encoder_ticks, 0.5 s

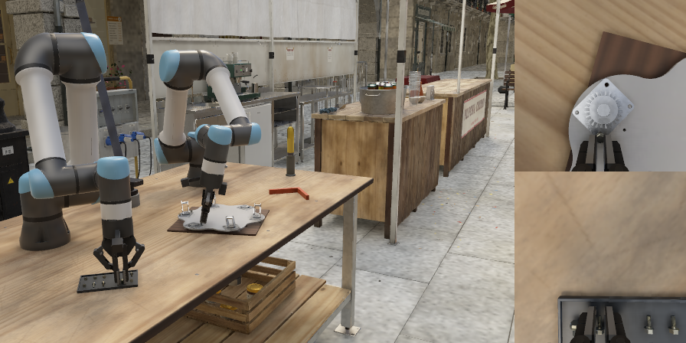R joints -31 12 132 149 91 15, 501 -535 31, 6 -6 -100, -72 -69 0, 8. L joints 37 31 96 122 78 -109, 442 -95 54, -18 -12 -98, -57 82 0, 6. Camera 1423 -1412 576, -49 84 -23, 86 50 -2
1696,2183,3550,3739,3087,2219,8,2465,2397,3138,3438,2935,805,6

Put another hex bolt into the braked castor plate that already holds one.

1694,2187,3550,3744,3087,2218,9,2466,2398,3139,3440,2936,805,0
